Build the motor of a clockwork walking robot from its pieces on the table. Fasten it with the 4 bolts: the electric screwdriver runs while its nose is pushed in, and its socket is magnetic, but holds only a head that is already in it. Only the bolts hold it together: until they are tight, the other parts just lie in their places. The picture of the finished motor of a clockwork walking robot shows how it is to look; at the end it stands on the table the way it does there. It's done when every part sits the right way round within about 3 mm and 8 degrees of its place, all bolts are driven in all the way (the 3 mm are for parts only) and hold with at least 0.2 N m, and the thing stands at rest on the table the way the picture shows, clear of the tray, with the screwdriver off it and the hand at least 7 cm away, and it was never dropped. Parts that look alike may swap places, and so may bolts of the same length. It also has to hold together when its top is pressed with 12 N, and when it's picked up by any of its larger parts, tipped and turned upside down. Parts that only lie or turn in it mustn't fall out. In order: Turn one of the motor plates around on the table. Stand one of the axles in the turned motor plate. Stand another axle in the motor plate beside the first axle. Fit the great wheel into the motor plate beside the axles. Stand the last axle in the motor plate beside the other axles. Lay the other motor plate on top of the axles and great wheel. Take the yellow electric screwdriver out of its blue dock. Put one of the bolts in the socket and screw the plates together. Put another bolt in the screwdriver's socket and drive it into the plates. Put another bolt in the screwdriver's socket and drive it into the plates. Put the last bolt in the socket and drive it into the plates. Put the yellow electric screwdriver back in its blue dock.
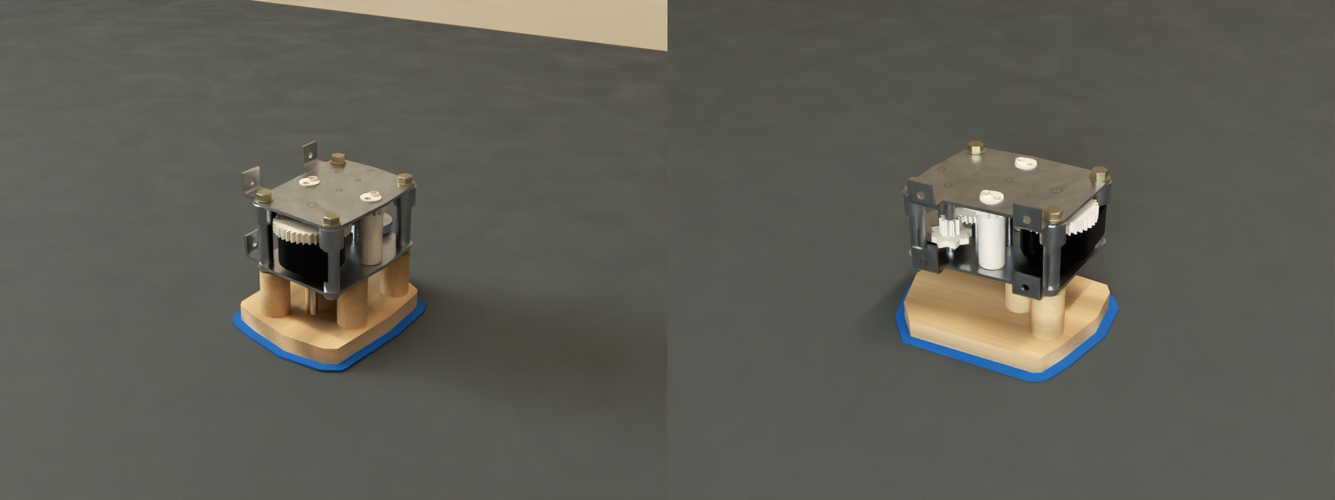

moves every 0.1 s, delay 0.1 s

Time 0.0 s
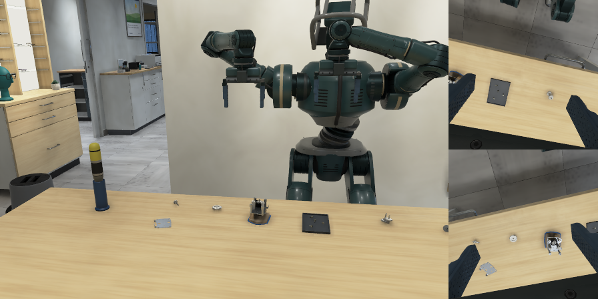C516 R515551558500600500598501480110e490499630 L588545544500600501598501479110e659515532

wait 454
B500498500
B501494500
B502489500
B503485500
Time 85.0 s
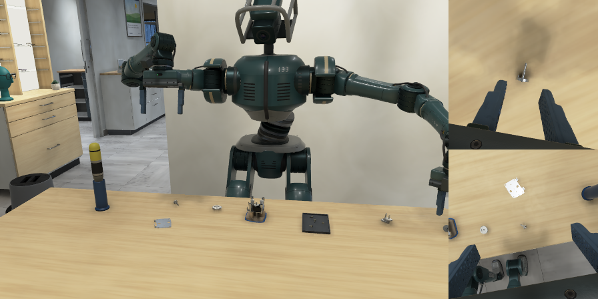C516 R450550535495596474402500519110e413524607 L652617481500600501559500419040e655546553

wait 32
L500500500500500500495
L500502500499500501500
L500504500497500503495
L499509500495500507500
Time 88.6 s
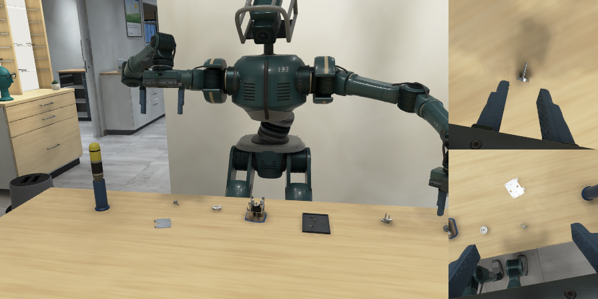C516 R450550535495596474402500519110e413524607 L652617481499600499559500419031e655546553

L499514500492500510500
L500515500491500511500
L500514500492500510500
L499512499494500508500
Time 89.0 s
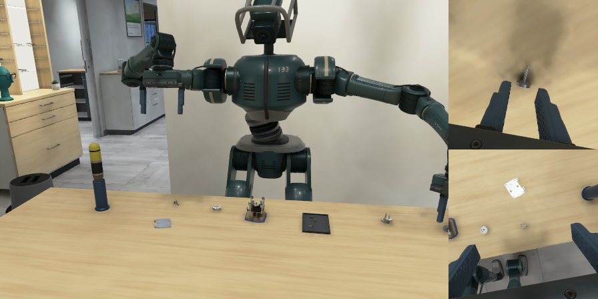C516 R450550535495596474402500519110e413524607 L652624481483598488559500419030e659549559

L499509499497500504503
L500506499
L499504499500500500495
hold
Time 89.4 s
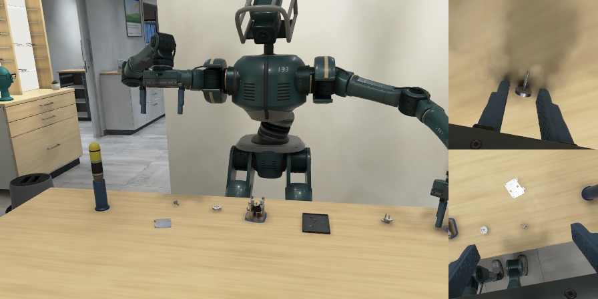C516 R450550535495596474402500519110e413524607 L651627480480597485559500419033e659550559

L499501500
L500501500500500500495
L500500500
L500500500500500500495
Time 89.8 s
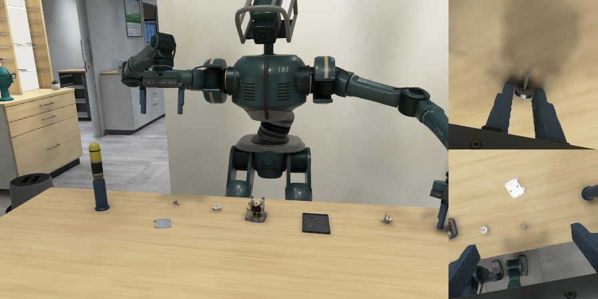C516 R450550535495596474402500519110e413524607 L651627480480597485559500419023e659550559

hold
L500500500500500500495
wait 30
R501501500500502499460 L500499500
R504502499500505496460 L500496500
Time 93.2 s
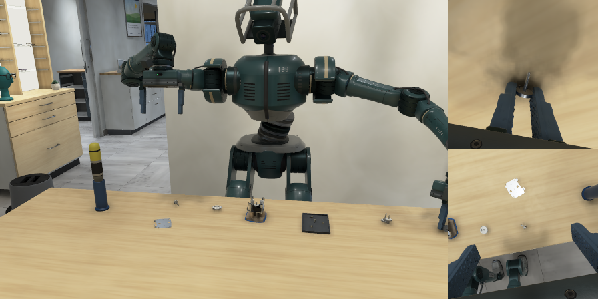C516 R450550535495596474402500520109e413524607 L651627480480597485559500419018e659550559

R509504498500509492460 L500492500
R513506497500515487460 L498487501500501500500
R517508496501519484460 L491485503499506501500
R519508495502521482462 L482485505498514502500
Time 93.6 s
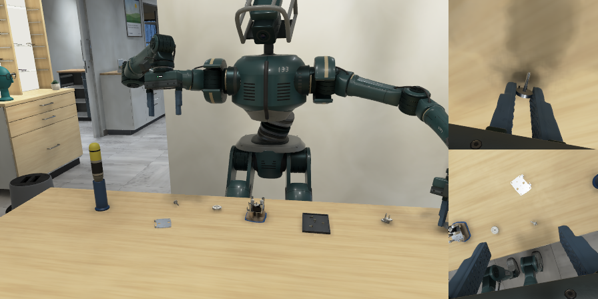C516 R454552534504596474408514536073e413525606 L651623481479597485558500418018e661548561

R520508495504521481500 L471487507497521504500
R520508496505521481500 L462489510495527505500
R520508496506521482500 L457490513494530505500
R519508496507521482500 L456489513493531506500
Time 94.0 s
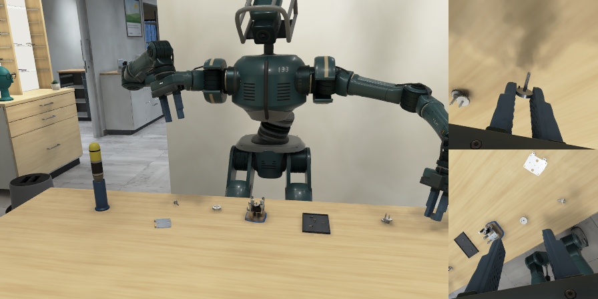C516 R463555531523594475430534564040e413528606 L637618484470595488528497404018e663547563

R519508496508521482500 L456489513492531507500
R519508496509520482500 L456490513491530507500
R519508496510519482500 L456490513489529507500
R519508496512519482500 L456489513488529508500
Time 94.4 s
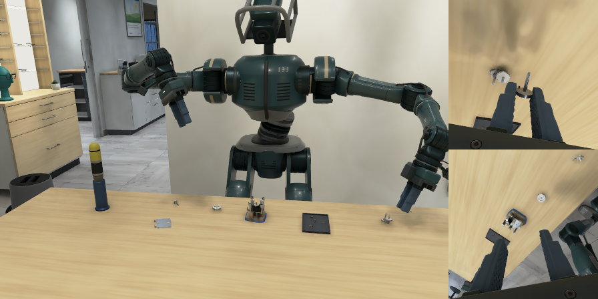C516 R470558530538590476459539582040e413530605 L621614489458591493489487401018e663547564

R519507496513519482500e500503499 L456489513488528508500
R519507496514518482500 L456489513487528508500
R518507496514518483500 L456489513486528509500
R518508497516517483500 L457490513485527509500
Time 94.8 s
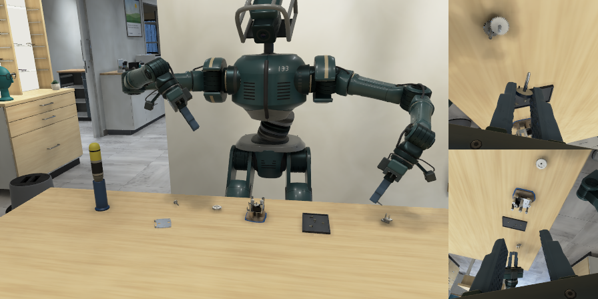C516 R479562527557580480498526597040e413533604 L601609495444583497449464422018e662549563

R519506497517516483500 L457490513484526509500
R519506496517515483500 L458489513483525510500
R518507496517514484500 L458489513482525510500
R518507496517512486500 L457489513481524510500
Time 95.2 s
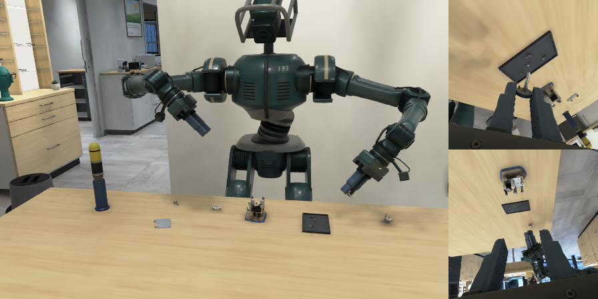C516 R487565526571568483525499597040e414537602 L582604501433574502432440457018e660552561

R517507497515510488500 L457489513481523511500
R517508497512507491500 L457488512480523511500
R516509497507504494500 L458488511479522511500e489510489
R514510497503502497500e503503493 L458488512479521512500
